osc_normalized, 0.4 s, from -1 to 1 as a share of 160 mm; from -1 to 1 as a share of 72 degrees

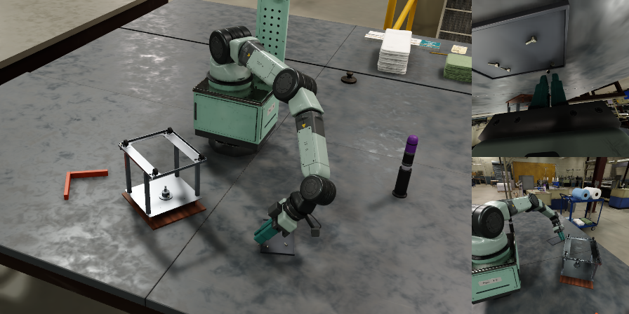R 498 289 33, 21 -60 -77, 95 32 1, 10. Camera 1627 648 1026, -79 -31 -53, -39 92 4

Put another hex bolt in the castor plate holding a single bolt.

[-0.002, 0.000, -0.017, 0.001, 0.003, 0.000, 0.79]
